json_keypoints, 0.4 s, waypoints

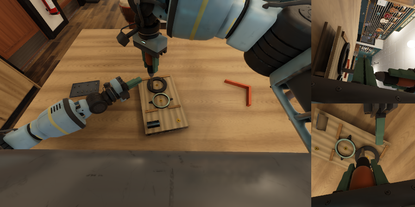R 546 24 187, -2 -2 -100, 66 75 -3, 37. L 561 86 93, 62 -78 0, 0 0 100, 2. Base. Camera 199 1 483, 51 1 -86, 1 -100 0
{"right": {"points": [548.2, 26.0, 306.9, 527.4, 2.5, 187.7, 564.6, 45.1, 186.2]}, "left": {"points": [486.2, 180.0, 93.2, 560.8, 86.0, 103.8, 560.8, 86.0, 81.9]}, "base": [0.0, 0.0, 0.000]}

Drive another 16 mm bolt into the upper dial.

{"right": {"points": [544.0, 19.1, 305.0, 528.6, 2.1, 184.9, 559.5, 37.5, 185.1]}, "left": {"points": [485.8, 179.4, 94.1, 560.2, 85.2, 103.5, 560.2, 85.3, 83.5]}, "base": [-0.1, -0.2, 0.000]}
